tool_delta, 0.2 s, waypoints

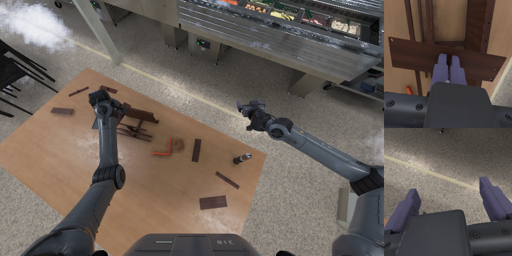R 317 618 403, 11 56 82, 99 -17 -1, 94. L -450 700 376, -14 98 13, 43 -6 90, 7. Base. Head 0 68. Camera 942, 0 93 38, 100 0 0

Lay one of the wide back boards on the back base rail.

R500500500500500500500 L510507514504489488493 B500500500
